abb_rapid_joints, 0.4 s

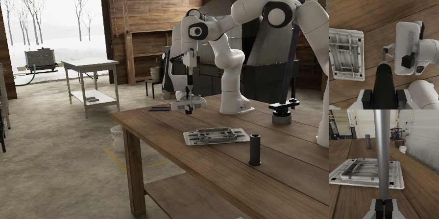R joints -65 34 47 154 84 58 3, 421 -250 102, 33 94 -13, 94 -33 0, 2. L joints 41 30 23 83 -14 68 47, 423 -241 306, 4 0 -100, -34 -94 -1, 32. Camera 1281 1202 523, -42 -87 -24, -89 45 -6
T_ROB_R: MoveAbsJ [-65.3,33.8,46.7,154.4,84.2,58.5,3.0], vmax, fine, tool0;
T_ROB_R: g_MoveTo 1.9;
T_ROB_L: MoveAbsJ [41.3,29.9,23.2,83.1,-14.0,68.2,46.6], vmax, fine, tool0;
T_ROB_L: g_MoveTo 31.5;

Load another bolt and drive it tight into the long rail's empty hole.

T_ROB_R: MoveAbsJ [-65.4,33.7,46.9,154.5,84.2,58.8,3.1], vmax, fine, tool0;
T_ROB_R: g_MoveTo 0.0;
T_ROB_L: MoveAbsJ [41.3,30.1,23.1,83.7,-14.1,67.4,46.7], vmax, fine, tool0;
T_ROB_L: g_MoveTo 0.3;
